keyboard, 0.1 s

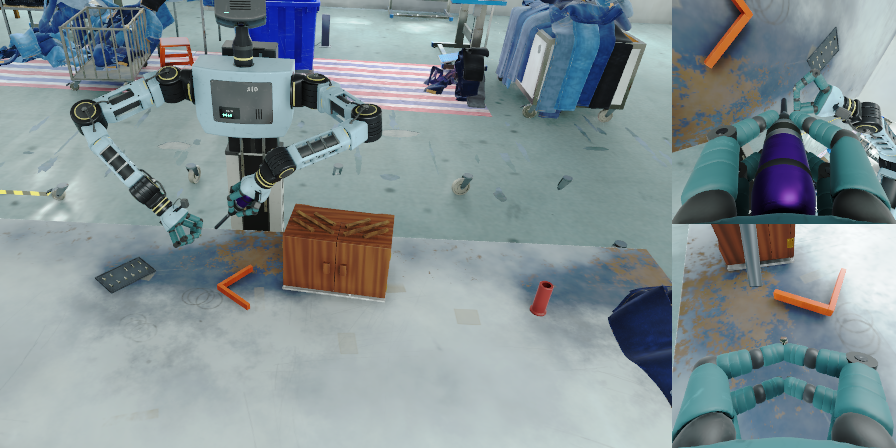R -379 987 1343, 70 69 -20, -29 2 -96, 0, tips 19 -5 108, 19 5 108, -19 6 108, -19 -6 107. L -252 847 1330, -61 77 18, -79 -59 -16, 10, tips 18 13 130, 19 -13 130, -19 -8 129, -19 7 130. Base. Camera 1832, 3 56 83, 100 -5 0

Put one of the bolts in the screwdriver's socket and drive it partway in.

R> d1 f5 w1 L> a4 f5 w1 x10
